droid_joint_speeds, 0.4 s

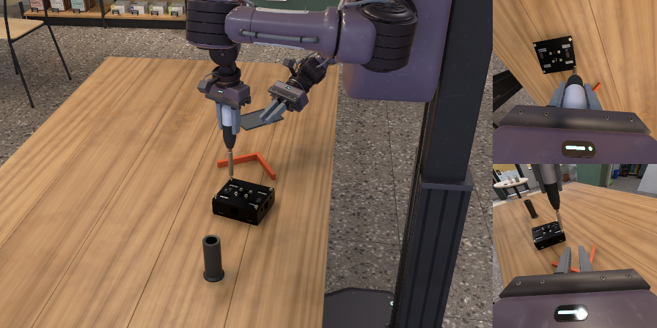R joints 46 87 -116 116 25 20 -134, 342 -222 143, 56 72 -42, 79 -61 0, 14. L joints 95 5 -106 93 -74 4 58, 413 -44 208, 0 0 -100, 86 -51 0, 35. Torso joints 810. Base. Camera 144 1197 896, 15 -83 -53, -99 -16 -3

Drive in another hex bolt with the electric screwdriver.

[0.00, 0.00, 0.00, 0.00, 0.00, 0.00, 0.00, 0.87, -0.04, 0.00, -0.04, -0.03, 0.04, -0.04, -0.02, 1.00, 0.000, 0.000, 0.000, 0.000]
